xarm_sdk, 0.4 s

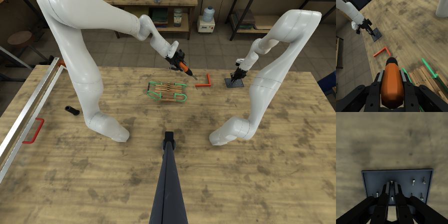R 566 -547 28, 0 0 -100, 5 -100 0, 8. L 478 -71 251, 1 -68 -73, -84 39 -38, 33. Camera -101 2 803, 41 1 -91, 3 -100 0
right.set_servo_cartesian([566.3, -547.5, 28.2, -180.0, -0.2, 2.7])
right.set_gripper_position(80)
left.set_servo_cartesian([477.5, -71.2, 251.3, -152.6, -34.6, -131.3])
left.set_gripper_position(328)

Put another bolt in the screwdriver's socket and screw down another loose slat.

right.set_servo_cartesian([565.9, -546.5, 29.3, -180.0, 0.0, 2.7])
right.set_gripper_position(0)
left.set_servo_cartesian([477.5, -71.1, 252.5, -152.4, -34.8, -131.4])
left.set_gripper_position(230)
